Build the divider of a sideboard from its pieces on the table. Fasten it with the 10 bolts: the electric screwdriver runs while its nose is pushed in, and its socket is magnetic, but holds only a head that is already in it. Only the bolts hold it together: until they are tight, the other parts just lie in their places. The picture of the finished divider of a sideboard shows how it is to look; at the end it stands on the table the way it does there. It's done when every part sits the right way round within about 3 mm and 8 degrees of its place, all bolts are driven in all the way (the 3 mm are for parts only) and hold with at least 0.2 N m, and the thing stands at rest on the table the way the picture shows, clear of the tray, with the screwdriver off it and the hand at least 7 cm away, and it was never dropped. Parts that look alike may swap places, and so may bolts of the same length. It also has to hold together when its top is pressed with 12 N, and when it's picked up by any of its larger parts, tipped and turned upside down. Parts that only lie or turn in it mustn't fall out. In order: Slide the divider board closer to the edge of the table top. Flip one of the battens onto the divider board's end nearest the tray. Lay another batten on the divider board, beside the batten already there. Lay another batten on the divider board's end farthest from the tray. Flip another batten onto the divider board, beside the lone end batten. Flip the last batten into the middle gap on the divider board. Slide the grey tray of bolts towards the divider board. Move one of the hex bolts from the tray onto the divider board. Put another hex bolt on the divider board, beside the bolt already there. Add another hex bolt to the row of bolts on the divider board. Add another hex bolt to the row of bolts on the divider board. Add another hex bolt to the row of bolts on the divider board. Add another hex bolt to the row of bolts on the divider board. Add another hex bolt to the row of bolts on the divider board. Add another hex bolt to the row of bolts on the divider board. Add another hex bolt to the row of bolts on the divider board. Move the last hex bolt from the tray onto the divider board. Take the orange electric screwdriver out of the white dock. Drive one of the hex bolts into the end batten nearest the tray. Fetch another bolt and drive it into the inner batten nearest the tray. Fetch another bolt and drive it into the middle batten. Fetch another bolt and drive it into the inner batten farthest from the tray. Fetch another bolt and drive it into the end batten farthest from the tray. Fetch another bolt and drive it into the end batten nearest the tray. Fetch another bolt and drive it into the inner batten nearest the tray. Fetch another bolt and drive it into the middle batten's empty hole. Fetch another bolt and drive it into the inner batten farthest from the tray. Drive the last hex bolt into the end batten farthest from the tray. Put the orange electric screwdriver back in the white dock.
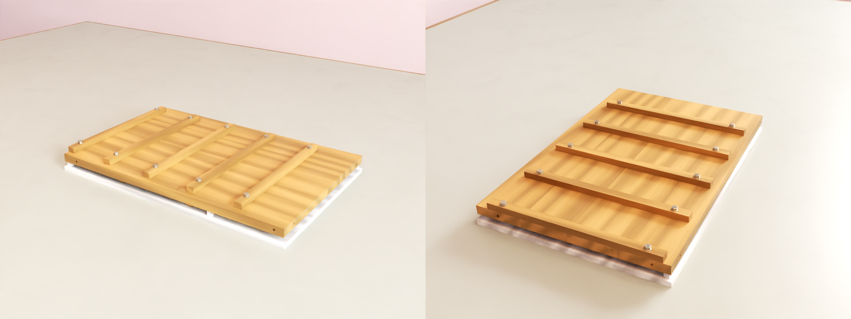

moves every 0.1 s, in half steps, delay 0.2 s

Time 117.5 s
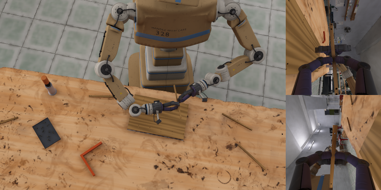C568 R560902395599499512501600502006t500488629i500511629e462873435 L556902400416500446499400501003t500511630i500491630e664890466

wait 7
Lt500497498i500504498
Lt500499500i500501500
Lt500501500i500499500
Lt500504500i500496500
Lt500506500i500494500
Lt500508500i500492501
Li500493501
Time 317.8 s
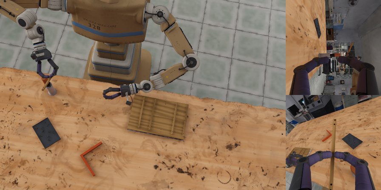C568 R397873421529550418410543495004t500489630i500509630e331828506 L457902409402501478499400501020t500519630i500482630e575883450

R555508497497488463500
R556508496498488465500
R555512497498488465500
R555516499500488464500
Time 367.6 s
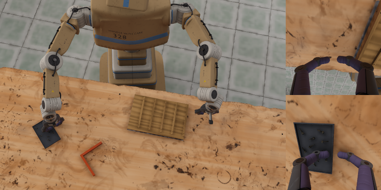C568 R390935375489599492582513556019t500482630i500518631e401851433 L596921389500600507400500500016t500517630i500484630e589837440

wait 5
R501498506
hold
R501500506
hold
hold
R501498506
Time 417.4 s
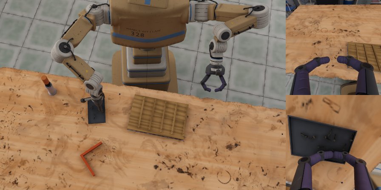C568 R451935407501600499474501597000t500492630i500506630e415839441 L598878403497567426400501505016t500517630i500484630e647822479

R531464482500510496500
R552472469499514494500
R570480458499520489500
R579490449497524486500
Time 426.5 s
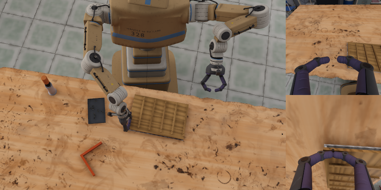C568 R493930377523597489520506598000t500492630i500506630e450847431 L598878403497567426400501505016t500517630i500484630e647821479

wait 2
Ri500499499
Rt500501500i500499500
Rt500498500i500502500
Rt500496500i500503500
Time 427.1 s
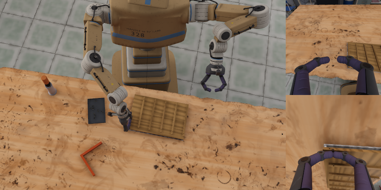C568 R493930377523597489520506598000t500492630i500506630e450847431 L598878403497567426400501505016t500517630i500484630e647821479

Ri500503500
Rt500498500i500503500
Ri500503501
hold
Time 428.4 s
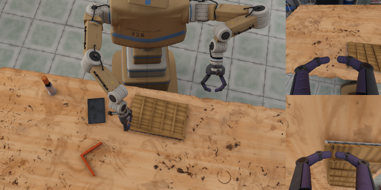C568 R494925377523597489520507598008t500488630i500512630e450844432 L598878403497567426400501505016t500517630i500484630e647821479

R497498504
hold
hold
hold
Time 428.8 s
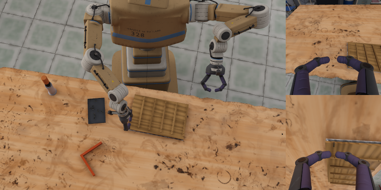C568 R494923377523597489520506598009t500487630i500512630e451843432 L598878403497567426400501505016t500517630i500484630e647821479

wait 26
R496498504500502500500
R488498506502510499500
R473498509503522501500
R454498512506538504500
R435498517511554504500
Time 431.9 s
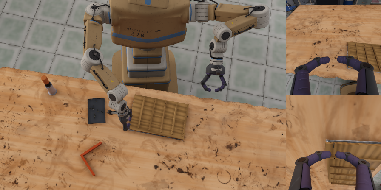C568 R493923377523597489523506597009t500487630i500512630e449843432 L598878403497567426400501505016t500517630i500484630e647821479

R419498521512568505500
R408500522512576505500e450500507
R403500522513578504500e454486512 Le499504498
R404502524514578506500e463482512
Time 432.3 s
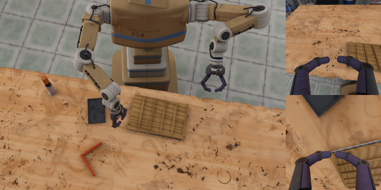C568 R480923380515598488559501581009t500487630i500512630e439843433 L598878403497567426400501505016t500517630i500484630e647821479

R405504525516582505500e470490511
R418498519513578504500
R424504518512570505500e489496505
R433506514512558505500
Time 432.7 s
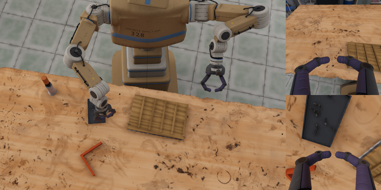C568 R459924385505600492594498533009t500487630i500512630e428840436 L598878403497567426400501505016t500517630i500484630e647821479

R453500508508540503500
R471498505504524503500
R487498505502512504500
hold
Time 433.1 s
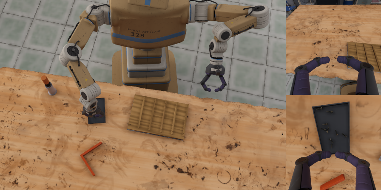C568 R445925388500600499600500490009t500487630i500512630e425840437 L598878403497567426400501505016t500517630i500484630e647822479

R501498502500500500500
hold
hold
hold
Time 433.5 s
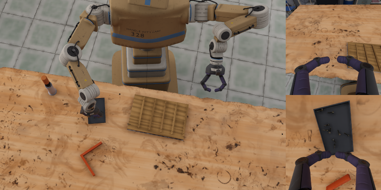C568 R443925388499600500599501485009t500487630i500512630e425840437 L598878403497567426400501505016t500517630i500484630e647822479

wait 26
R500506504
R502514504
R503526501500502500500
R503534501500504500500
R504532503
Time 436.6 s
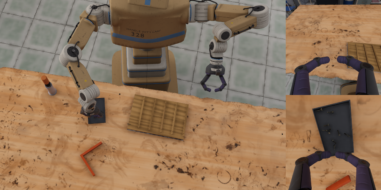C568 R443927388499600500599501485009t500487630i500512630e425841436 L598878403497567426400501505016t500517630i500484630e647822479

R504522503
R502514504
R499510503
R499506503
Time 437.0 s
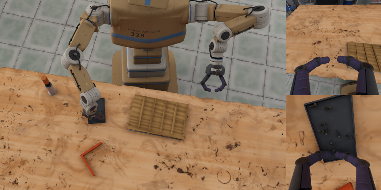C568 R444934388499600501599501483009t500487630i500512630e426846435 L598878403497567426400501505016t500517630i500484630e647822479

hold
hold
hold
hold
Ri500501501
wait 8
Rt500505501i500496501
R499500503t500505500
Ri500495500
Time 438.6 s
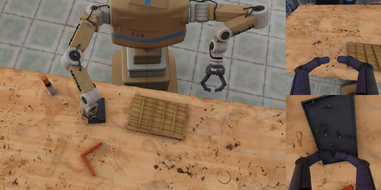C568 R444936388499600500599501483008t500487630i500512630e426847435 L598878403497567426400501505016t500517630i500484630e647822479

Rt500504500i500495500
Ri500496500
Rt500498500i500500501
Rt500500499i500497498
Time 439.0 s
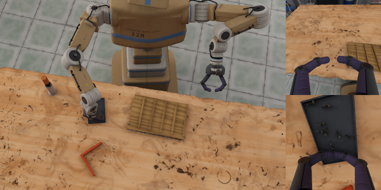C568 R444936388499600500599501483000t500492630i500507630e426847435 L598878403497567426400501505016t500517630i500484630e647822479

R499502503
Rt500502499
hold
hold
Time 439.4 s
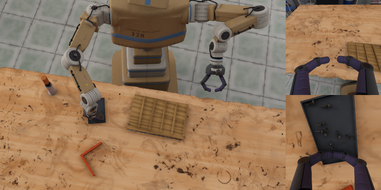C568 R444936388499600500599501483000t500492629i500506630e426847435 L598878403497567426400501505016t500517630i500484630e647822479

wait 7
R499498503
R499494503
R499486503
R500476504
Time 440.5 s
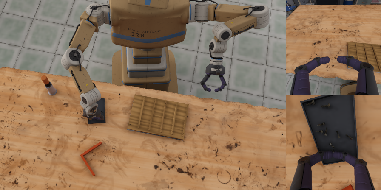C568 R444936388499600500599501483000t500492629i500506630e426847435 L598878403497567426400501505016t500517630i500484630e647822479

R507470505497492499500
R520468503497482499500
R538470501495464498500
R559478497491446496500e521478498
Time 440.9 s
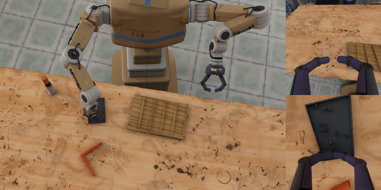C568 R445931388499600499599500487000t500492629i500506630e425845436 L598878403497567426400501505016t500517630i500484630e647822479

R572486495488434495500
R582490494488422495500
R587492494487422493500
R591494494486418494500
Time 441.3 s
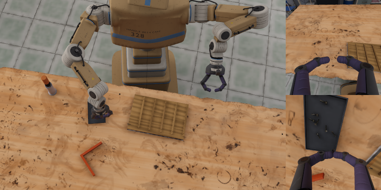C568 R459927386504600493596498529000t500492629i500506630e428840436 L598878403497567426400501505016t500517630i500484630e647822479

R589494495486420494500
R591494494486420494500
R580498493487428493500
R568502493490436494500
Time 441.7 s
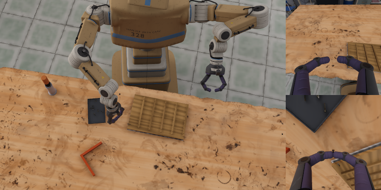C568 R479927384514598489561501579000t500493629i500506630e436838434 L598878403497567426400501505016t500517630i500484630e647822479

R544506494491456496500
R525510496494472496500
R509508500496488497500
R503506501
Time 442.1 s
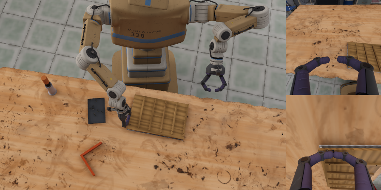C568 R493928382522597489524506597000t500493629i500506630e445839433 L598878403497567426400501505016t500517630i500484630e647822479

hold
hold
hold
hold
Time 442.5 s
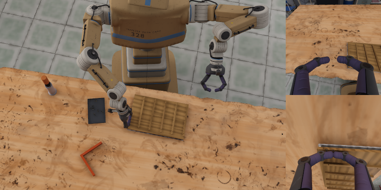C568 R494929382523597489521506598000t500493629i500506630e446841432 L598878403497567426400501505016t500517630i500484630e647822479

hold
hold
hold
Ri500497499
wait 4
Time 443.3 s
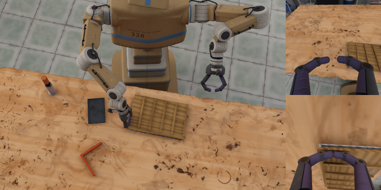C568 R494929382523597489521506598000t500492629i500506630e446841432 L598878403497567426400501505016t500517630i500484630e647822479

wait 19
R497500504
R498502505t500501500i500498499
R500502504
R499502503
R498502501
R500500500
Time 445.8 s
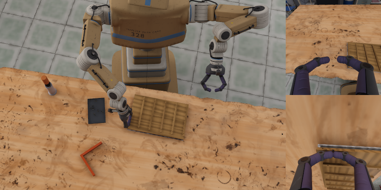C568 R494930382523597489521506598000t500492630i500506630e446841432 L598878403497567426400501505016t500517630i500484630e647822479

R503498501
hold
R501498502
R503498501
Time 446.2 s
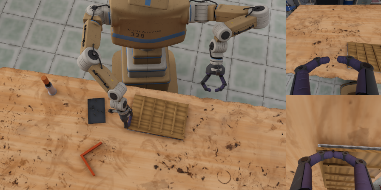C568 R494930382523597489521506598000t500492630i500506630e447842432 L598878403497567426400501505016t500517630i500484630e647822479

hold
Rt500500499
hold
Rt500501499
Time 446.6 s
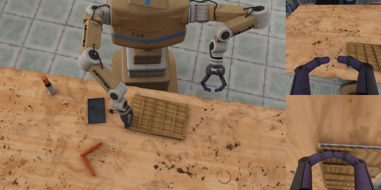C568 R495930381523597489521506598000t500492630i500506630e447842432 L598878403497567426400501505016t500517630i500484630e647822479

hold
Ri500499499
Rt500501500i500499500
Rt500499500i500501500
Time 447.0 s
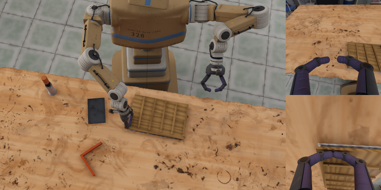C568 R495930381523597489521506598000t500492630i500506630e447842432 L598878403497567426400501505016t500517630i500484630e647822479

Rt500497500i500502500
Ri500503500
Rt500499500
hold
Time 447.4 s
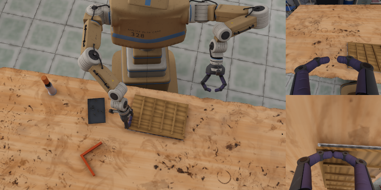C568 R495930381523597489521506598000t500490630i500507630e447842432 L598878403497567426400501505016t500517630i500484630e647822479

hold
R497496504i500501500
R497494504t500499500i500502500
R497490504
R499486503t500498500i500503500
R498480501
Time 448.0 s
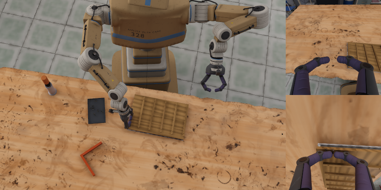C568 R495930382523597489521506598003t500490630i500509630e447842432 L598878403497567426400501505016t500517630i500484630e647822479

R496474502t500498500e508482503
R497468504
R499474503
hold
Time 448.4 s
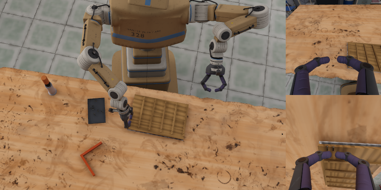C568 R495926381523597489521506598007t500488630i500512630e447839433 L598878403497567426400501505016t500517630i500484630e647822479

hold
R497496504
hold
hold
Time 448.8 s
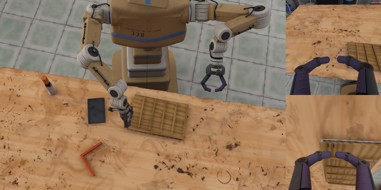C568 R495924381523597489521506598009t500487630i500512630e447837433 L598878403497567426400501505016t500517630i500484630e647821479

hold
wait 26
R499500503501500502500t500501500i500499500
R499504503503500510500t500502499i500498499
R499510503504500521500
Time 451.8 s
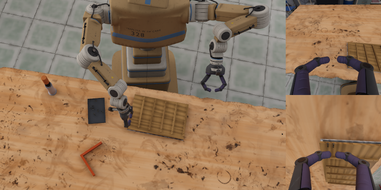C568 R495923382523597489521506598009t500487630i500512630e447836433 L598878403497567426400501505016t500517630i500484630e647821479

R500516500505500529500t500501500
R502518499505500529500i500499500
R503514501504500521500
R502510504501500511500t500501500e551532508
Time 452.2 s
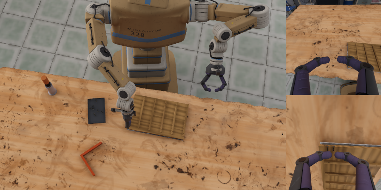C568 R494927381507600493520505598005t500489629i500510629e460838433 L598878403497567426400501505016t500517630i500484630e647821479

R498508505
R496504506499500503500i500499500
R494502505t500501500
hold
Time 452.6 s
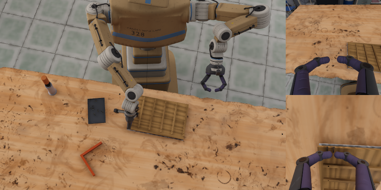C568 R495929381500600494519505598004t500489629i500510629e470843435 L598878403497567426400501505016t500517630i500484630e647820479

R496498504
R494498505t500501500i500499500
R492498506
hold
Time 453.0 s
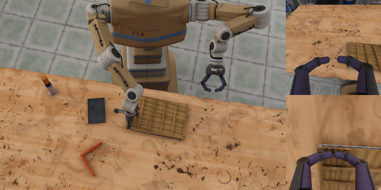C568 R494930381499600494519506598002t500490629i500509629e471844435 L598878403497567426400501505016t500517630i500484630e647821479

R493498504i500499500
R491498505
R494496505e499510498
R497492504499500498500
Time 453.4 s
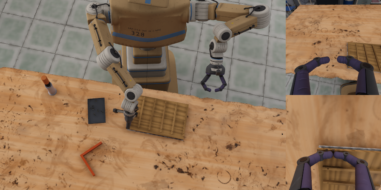C568 R493930382499600494519506598001t500491629i500508629e469843434 L598878403497567426400501505016t500517630i500484630e647821479

R500488504499500494500i500501500
R500482504498500487500t500497501i500504501
R496478506495498478500t500496501i500505501
R496472504494498470500
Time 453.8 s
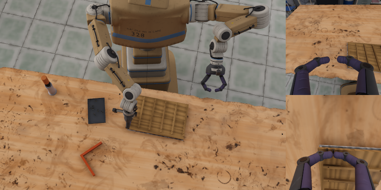C568 R494928382502600493519506598001t500491629i500508629e467843434 L598878403497567426400501505016t500517630i500484630e647822479

R500474504495500471500
R502480504497500481500
hold
hold
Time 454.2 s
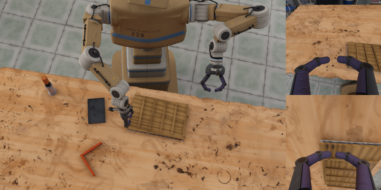C568 R494923382521597489520507598009t500487630i500512630e449839432 L598878403497567426400501505016t500517630i500484630e647822479

R497498504499500498500
R497498504
hold
hold
